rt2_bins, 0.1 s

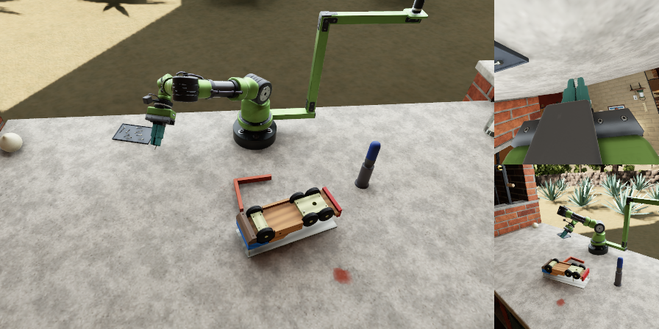R 80 -367 819, 74 -22 -63, 34 94 6, 6. Camera 1060 -115 1685, -70 6 -71, 7 100 1

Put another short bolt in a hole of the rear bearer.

0 144 137 131 126 123 151 254
